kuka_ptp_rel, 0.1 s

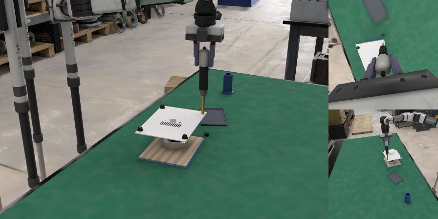R joints 43 101 -87 72 -81 96 -70, 849 -68 276, 0 0 -100, 98 18 0, 34. Torso joints 668. Base. Camera 1331 -1240 670, -43 81 -40, 88 47 -1

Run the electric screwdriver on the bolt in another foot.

GRIP(0.3)
